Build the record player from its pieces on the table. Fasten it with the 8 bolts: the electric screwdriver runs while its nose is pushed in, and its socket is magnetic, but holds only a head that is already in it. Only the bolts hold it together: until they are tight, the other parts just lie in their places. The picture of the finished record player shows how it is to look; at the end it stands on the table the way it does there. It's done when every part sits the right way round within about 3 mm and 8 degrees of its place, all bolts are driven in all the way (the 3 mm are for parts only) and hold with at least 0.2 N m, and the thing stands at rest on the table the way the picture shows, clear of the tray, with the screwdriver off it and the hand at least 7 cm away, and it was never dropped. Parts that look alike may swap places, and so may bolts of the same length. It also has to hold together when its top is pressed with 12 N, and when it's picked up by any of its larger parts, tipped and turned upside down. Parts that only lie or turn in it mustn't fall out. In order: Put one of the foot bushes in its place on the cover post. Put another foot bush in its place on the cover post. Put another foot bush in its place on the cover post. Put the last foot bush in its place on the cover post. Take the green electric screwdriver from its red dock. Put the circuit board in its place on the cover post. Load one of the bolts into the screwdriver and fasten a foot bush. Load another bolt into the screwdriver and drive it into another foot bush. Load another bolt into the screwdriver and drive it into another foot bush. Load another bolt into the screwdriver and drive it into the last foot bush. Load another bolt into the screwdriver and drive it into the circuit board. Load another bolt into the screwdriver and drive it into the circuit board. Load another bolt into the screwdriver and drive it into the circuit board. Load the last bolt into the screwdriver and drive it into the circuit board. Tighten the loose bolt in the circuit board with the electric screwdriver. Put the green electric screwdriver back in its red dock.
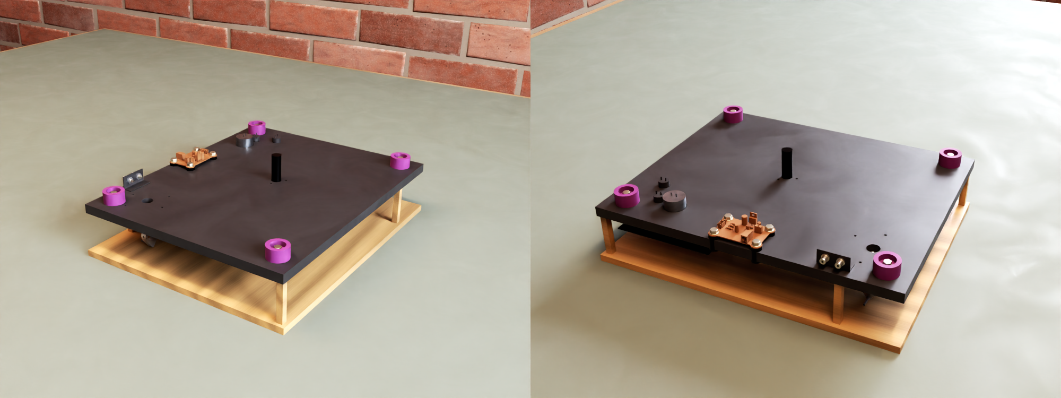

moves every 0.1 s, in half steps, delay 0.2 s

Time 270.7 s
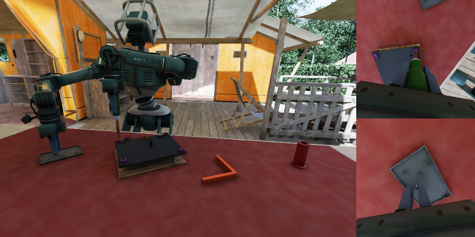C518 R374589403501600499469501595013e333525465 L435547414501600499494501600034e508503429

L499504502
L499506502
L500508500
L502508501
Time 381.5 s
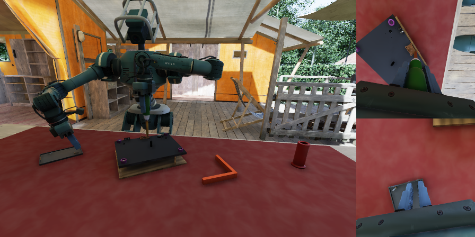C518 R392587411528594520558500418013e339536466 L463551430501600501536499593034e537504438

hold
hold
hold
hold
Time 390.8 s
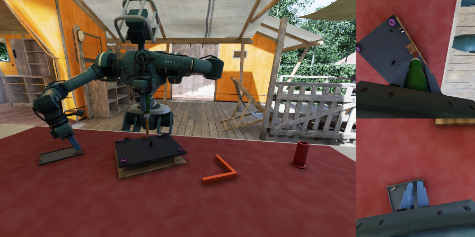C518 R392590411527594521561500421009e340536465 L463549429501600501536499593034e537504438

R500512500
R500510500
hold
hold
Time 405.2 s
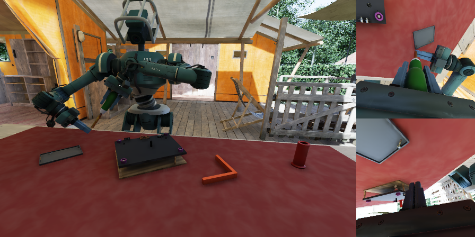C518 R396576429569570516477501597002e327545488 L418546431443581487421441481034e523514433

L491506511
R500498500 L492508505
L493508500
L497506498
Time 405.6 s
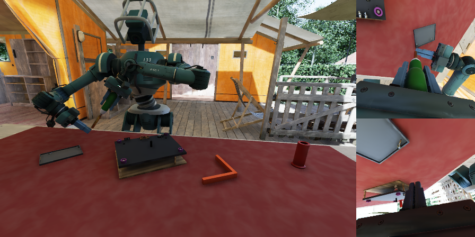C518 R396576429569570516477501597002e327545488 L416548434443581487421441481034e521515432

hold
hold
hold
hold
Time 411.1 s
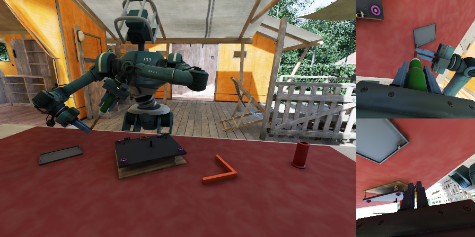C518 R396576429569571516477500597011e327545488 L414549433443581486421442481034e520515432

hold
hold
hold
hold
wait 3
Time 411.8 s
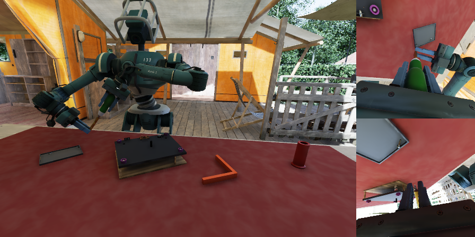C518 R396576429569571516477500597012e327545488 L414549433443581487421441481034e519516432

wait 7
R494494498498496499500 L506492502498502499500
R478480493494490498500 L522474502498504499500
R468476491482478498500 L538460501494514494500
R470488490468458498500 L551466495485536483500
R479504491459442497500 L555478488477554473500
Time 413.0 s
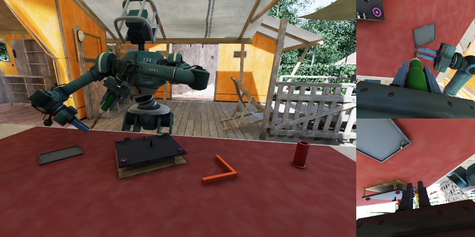C518 R392573428568571517470506595012e326543487 L418545433444582488419443485034e523513433

R484508492456436498500 L556486484475562469500
R484508492454436497500 L555490481475564469500e512462503
R482508491454434497500 L552492482476564470500
R482510488454434497500 L552492479478566471500
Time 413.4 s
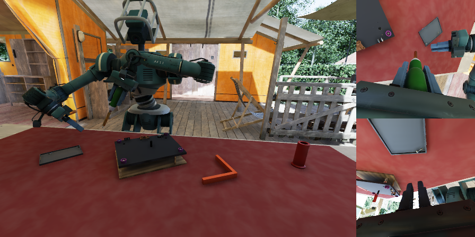C518 R388574426561576522434533568012e328542483 L430542431458590494413461530034e527505434

R483510489456434495500 L555496478481568471500
R482508488458432494500 L555494478485568471500
R482508491461432494500 L555492481489568474500
R482508491464430493500 L554490480493572474500
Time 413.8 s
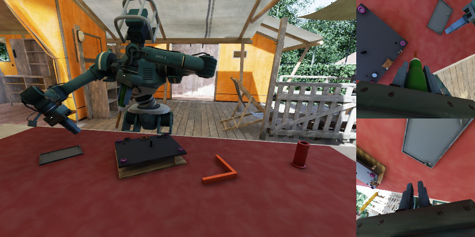C518 R384576424552582524415550517012e330541480 L441541426475597498432484572034e528501434

R482506491467428493500 L552490482493572474500
R482506491467426493500 L549494484495568475500
R484508492469428492500 L541508484495556478500e499490502
R485508490469428492500e503490485 L529518488496542483500
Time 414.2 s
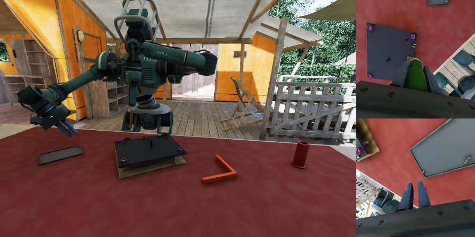C518 R381578422543586528424551461012e332540477 L452539423493600501474497597034e528498435

R483506489472428491500e498472484 L516522494498524492500
R480504490473428490500 L504518500
R481508492476426489500e501480487
R482508491478424490500
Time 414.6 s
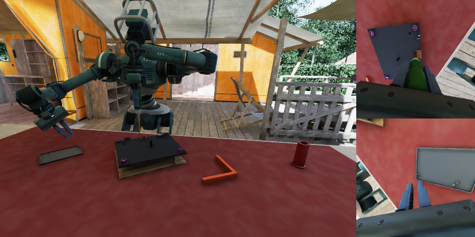C518 R377579420533589530459542419012e332537473 L456543421501600501494499600034e529498435

R482506491480422490500
R482506491483422489500e502478482
R482506491483424489500
R480506490483424489500
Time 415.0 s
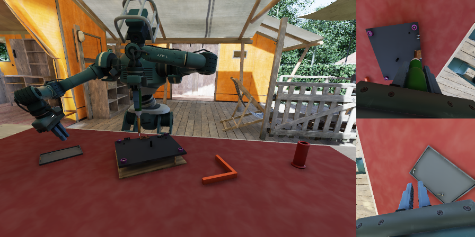C518 R374581418523592533512531406012e333533470 L456544421501600501494500600034e529499435

R482506491486424489500 L500498500
R480504490490422486500
R480504490493422486500
R480506490494422487500e510486485
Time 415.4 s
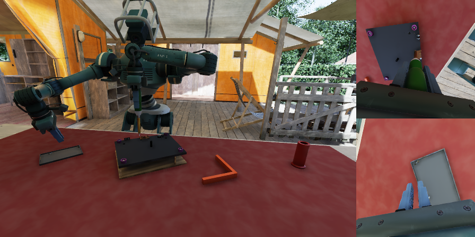C518 R370582416513594533562518424012e334531467 L456544421501600501494500600034e529499435

R483506489496422488500
R483506489499422487500e509476482 L500498500
R480508490500422488500
R480506490499424487500
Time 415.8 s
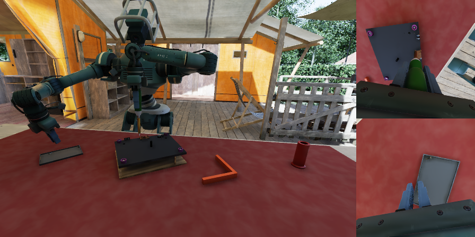C518 R366583414502594535595509469012e336528464 L456544421501600501494500600034e529498435

R484506492499430487500
R488508492499446490500e502490494
R493516493500466496500
R498520496499484497500
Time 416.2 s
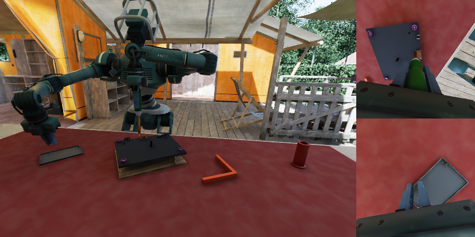C518 R363585412493594533598501517012e337526463 L456544421501600501494500600034e529498435

hold
R499504502
hold
hold
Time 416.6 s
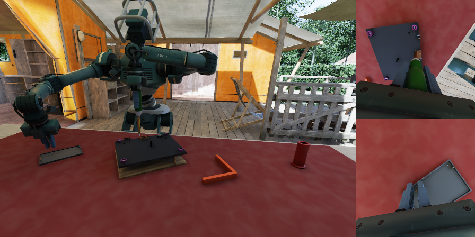C518 R362587412492594532597500524012e338526462 L456544421501600501494500600034e529498435

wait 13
L502502501
L506508502
L508510503
L506510502
L503508502
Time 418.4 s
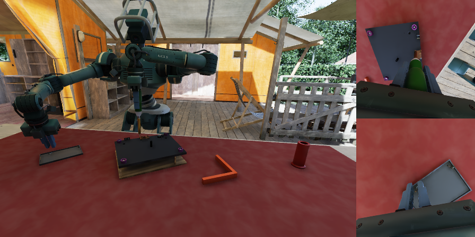C518 R362587412492594532597500524012e338526462 L457545421501600500494500600034e530499435

L502506501
L500504500
L500504500
L499504502
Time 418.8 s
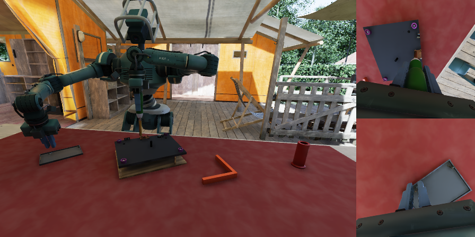C518 R362587412492594532597500524012e338526462 L457547422501600501494500600034e530500435

L500504500
L500504500
L500498500
L500496500
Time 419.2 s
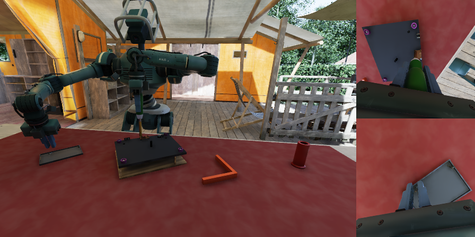C518 R362587412492594532597500524012e338526462 L457548422501600501494499600034e530501435

hold
hold
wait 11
L501502498
L501506498
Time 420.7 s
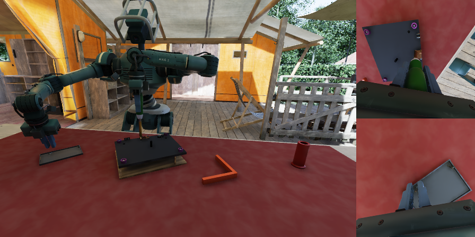C518 R362587412492594532597500524012e338526462 L457548422501600501494500600034e530501435

L501508498
L500510500
L500510500
L500510500
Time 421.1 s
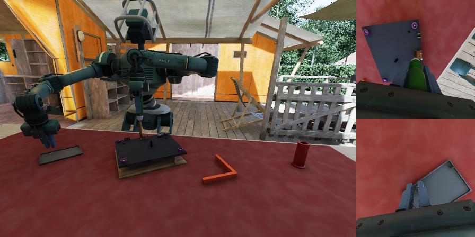C518 R362587412492594532597500524012e338526462 L457550421501600501494500600034e530502435

L500512500
hold
hold
hold
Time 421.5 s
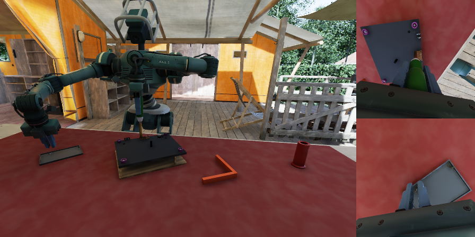C518 R362587412492594532597500524012e338526462 L457551421501600500494500600034e530502435

hold
L500508500
L501508498
hold
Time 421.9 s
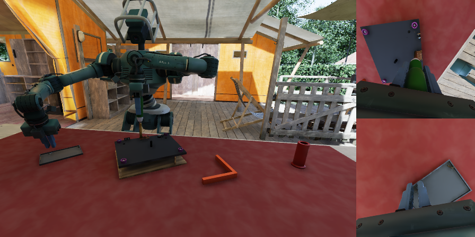C518 R362587412492594532597500524012e338526462 L457551421501600500494500600034e530502435

L501508498
hold
L500508500
hold
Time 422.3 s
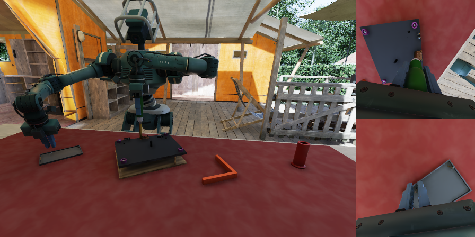C518 R362587412492594532597500524012e338526462 L457551421501600501494499600034e530502435

L500508500
hold
L500510500
hold
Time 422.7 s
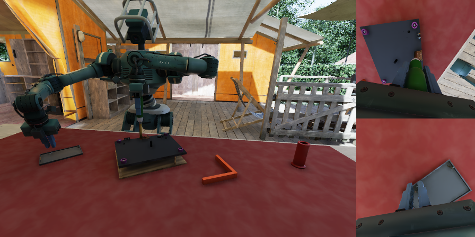C518 R362587412492594532597500524012e338526462 L457551421501600501494499600034e530502435

L501508498
hold
hold
hold
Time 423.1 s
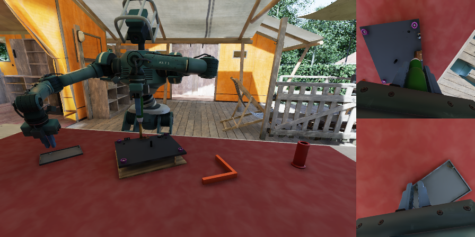C518 R362587412492594532597500524012e338526462 L457551421501600501494499600034e530503435

hold
Le487586499
Re500500500 L500508500
Le494544501
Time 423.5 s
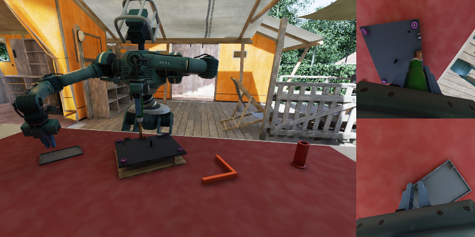C518 R362587412492594532597500524012e337527462 L457551421501600501494500600034e530508435

hold
hold
hold
hold
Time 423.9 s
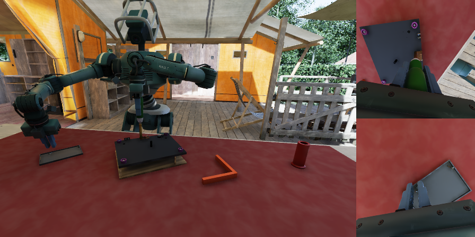C518 R362587412492594532597500524012e337527462 L457551421501600501494499600034e529513435

L500508500
hold
hold
L501508498
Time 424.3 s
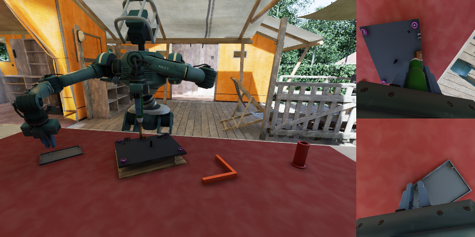C518 R362587412492594532597500524012e337527462 L457552421501600501494499600034e529513435

hold
hold
L500508500
hold
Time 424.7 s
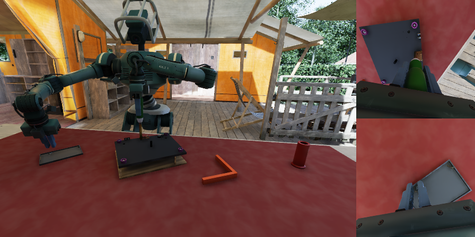C518 R362587412492594532597500524012e337527462 L457552421501600501494499600034e529513435

L500510500
hold
hold
hold
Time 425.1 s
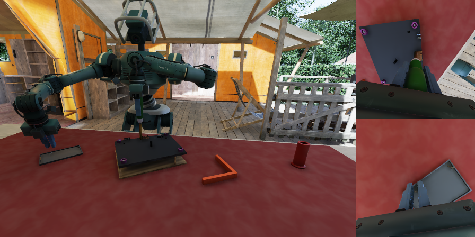C518 R362587412492594532597500524012e337527462 L457552421501600501492499600034e529513435

hold
hold
hold
hold
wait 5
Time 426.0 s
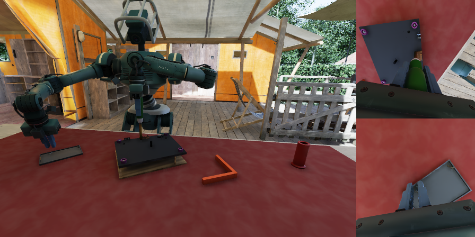C518 R362587412492594532597500524012e337527462 L457552421501600501494500600034e529513435

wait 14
R501504498
R500508496500502500500
R500512496500504500500
R500512496500504500500
R500512496500504500500
R500512496
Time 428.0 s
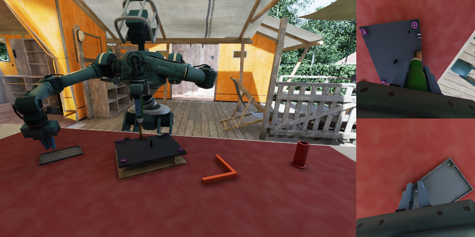C518 R362589411493594532598500522012e338527462 L457552421501600501494499600034e529513435

R501512498
R502512501
R502512501
R500510500
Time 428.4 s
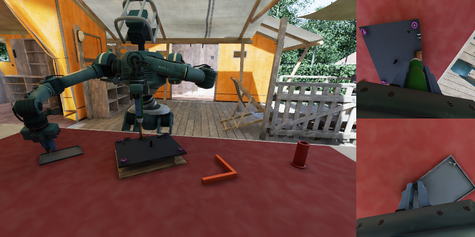C518 R362591411493594533598500521012e339528462 L457552421501600501494499600034e529513435

hold
hold
R501502498500500500495
hold
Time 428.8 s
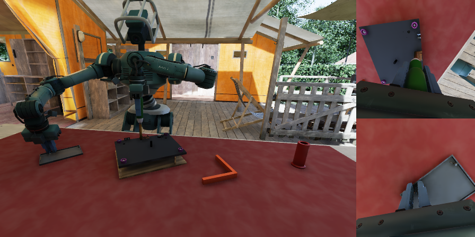C518 R362593411493594533598500521012e339529462 L457552421501600501494500600034e529513435

hold
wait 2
R500500496498500499500
R502500489
R503500485494500498500
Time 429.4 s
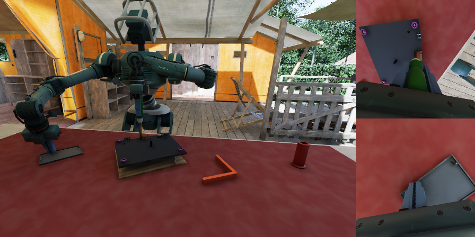C518 R363593411493594532598500521003e339529462 L457552421501600501494500600034e529513435

R505500484483500496500
R503502488474500495500
R502504494470500495500
R499504497468500494505
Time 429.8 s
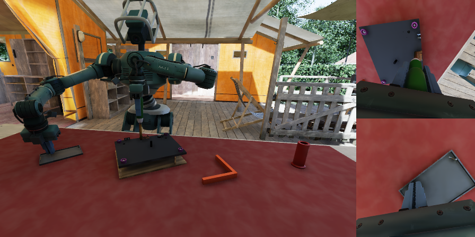C518 R363593408495597525598500521003e337529464 L457552421501600501494499600034e529513435

R500504500469500492500
R500504500476500494500e468496539
R502504501486500496500
R501504498
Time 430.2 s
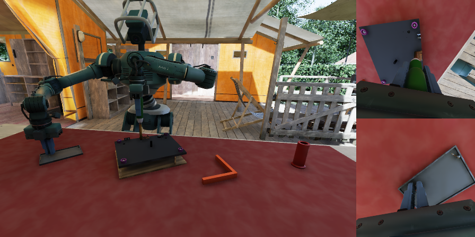C518 R363593408499600503598500521007e329529473 L457552421501600501494500600034e529513435

R501508498 L501510498
R501508498 L501510498
R500500500
hold
